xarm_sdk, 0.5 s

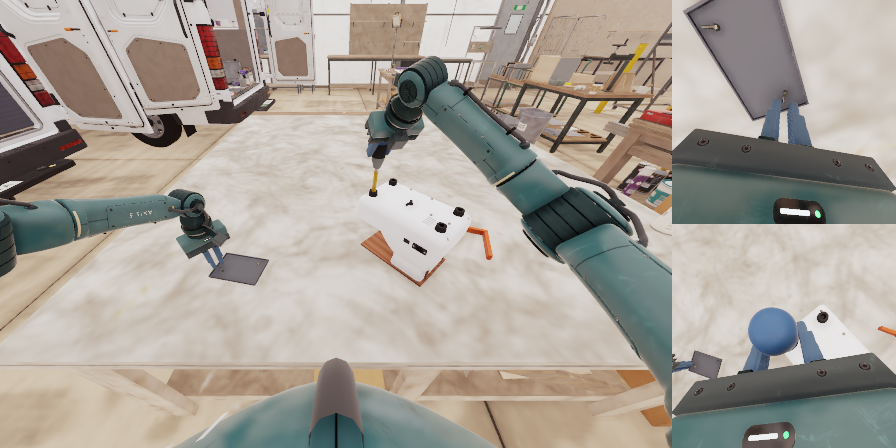R 671 -108 323, 60 16 -78, 25 -97 -1, 36. L 548 353 35, 0 0 -100, -71 70 0, 12. Base. Head 0 40. Camera 113 0 545, 77 0 -64, 0 -100 0
right.set_servo_cartesian([670.8, -107.8, 322.6, -179.5, -38.4, 14.0])
right.set_gripper_position(277)
left.set_servo_cartesian([548.4, 352.6, 35.2, -180.0, -0.1, -134.7])
left.set_gripper_position(91)
base.move(0.0, 0.0, 0.0)
head.move(0.1, 40.0)

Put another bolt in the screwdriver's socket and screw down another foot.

right.set_servo_cartesian([671.9, -107.8, 316.5, -179.4, -38.1, 13.9])
right.set_gripper_position(203)
left.set_servo_cartesian([548.9, 352.5, 34.7, -180.0, -0.2, -134.7])
base.move(0.0, -0.2, 0.0)
